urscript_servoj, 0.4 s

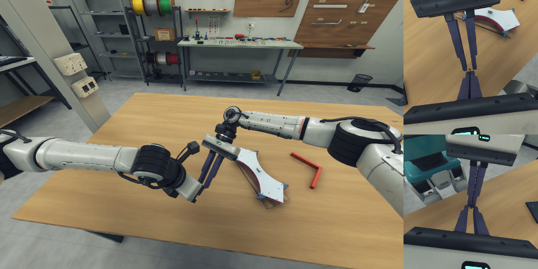R joints 79 20 -98 70 -48 84 -93, 381 -9 96, -61 42 -67, 65 74 -13, 16. L joints 78 34 -95 128 -118 69 57, 356 13 90, 19 -33 -93, -65 -74 13, 2. Torso joints 343. Base. Head 0 44. Camera 152 0 556, 72 0 -69, 0 -100 0
servoj([1.3788, 0.3554, -1.7080, 1.2231, -0.8373, 1.4584, -1.6311]) # right
rq_move(223) # right
servoj([1.3552, 0.5929, -1.6516, 2.2308, -2.0667, 1.2058, 0.9998]) # left
rq_move(252) # left
set_torso([0.343])
set_base([0.000, 0.000, 0.0000])
set_head([-0.0016, 0.7663])

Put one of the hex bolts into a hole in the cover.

servoj([1.3773, 0.3595, -1.7098, 1.2393, -0.8454, 1.4430, -1.6265]) # right
rq_move(255) # right
rq_move(255) # left
set_base([0.000, 0.000, 0.0004])
